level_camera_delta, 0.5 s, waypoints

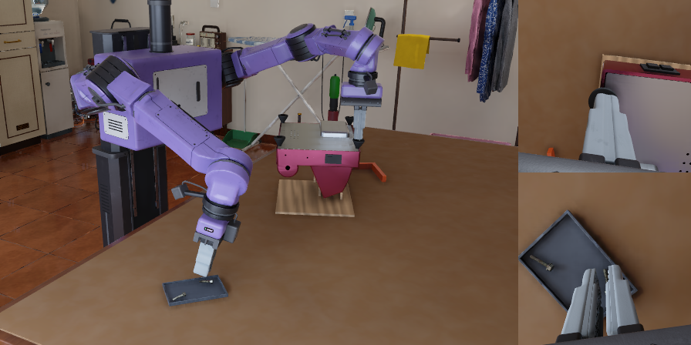R -103 548 1009, -25 97 5, 21 0 98, 11. L 249 367 1361, 0 100 1, -99 0 13, 0. Base. Camera 587, 0 33 94, 100 -1 0

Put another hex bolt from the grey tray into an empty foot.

R498522499500500500500 L500480500500465500501
